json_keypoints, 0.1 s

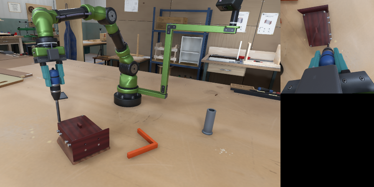R 480 -36 241, 7 20 -98, 94 -34 -1, 36. Camera 928 512 450, -85 -39 -35, -44 90 5
{"arm": {"points": [472.4, -59.6, 358.1, 454.2, -26.4, 240.9, 506.5, -45.4, 240.6]}}

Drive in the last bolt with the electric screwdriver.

{"arm": {"points": [472.6, -59.4, 350.9, 459.6, -26.7, 233.9, 502.9, -42.4, 233.8]}}
